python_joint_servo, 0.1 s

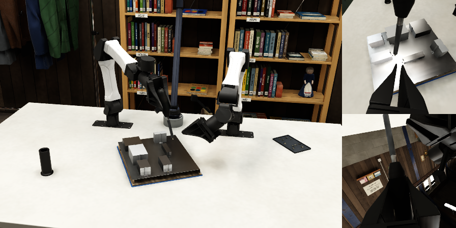R joints 48 -13 125 -15 102 9, 376 15 247, 79 59 -13, -58 81 13, 33. L joints 9 3 119 35 43 103, 376 93 147, 15 -76 -63, -97 0 -23, 10. Camera 1689 208 791, -91 -12 -40, -14 99 2
right.servo_j([0.845, -0.222, 2.188, -0.258, 1.773, 0.162])
right.gripper.move(0.033)
left.servo_j([0.163, 0.051, 2.074, 0.617, 0.758, 1.800])
left.gripper.move(0.010)

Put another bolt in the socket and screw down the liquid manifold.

right.servo_j([0.794, -0.131, 2.068, -0.107, 1.699, 0.101])
right.gripper.move(0.023)
left.servo_j([0.136, 0.047, 2.062, 0.658, 0.748, 1.767])
